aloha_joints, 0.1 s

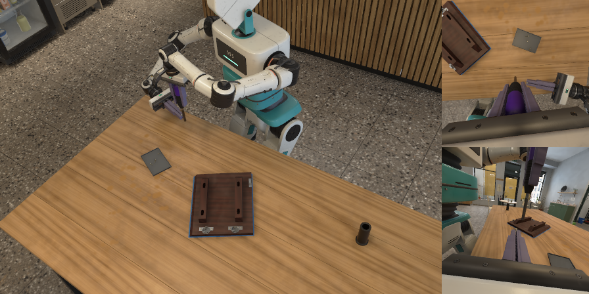R joints 23 57 -46 92 -34 68 -104, 376 -132 139, -9 99 -14, 100 9 0, 2. L joints 100 1 -81 86 -79 100 -72, 391 -64 281, -1 1 -100, 37 -93 -1, 31. Torso joints 362. Base. Camera 974 1223 1479, -34 -59 -74, -80 59 -10
[1.754, 0.023, -1.416, 1.503, -1.387, 1.745, -1.249, 0.25, 0.396, 1.001, -0.798, 1.607, -0.600, 1.188, -1.808, 0.01, 0.362, 0.000, 0.000, 0.000]

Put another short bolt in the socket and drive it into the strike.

[1.765, -0.093, -1.418, 1.394, -1.394, 1.733, -1.243, 0.18, 0.395, 1.001, -0.799, 1.610, -0.601, 1.185, -1.807, 0.01, 0.362, 0.000, 0.000, 0.000]
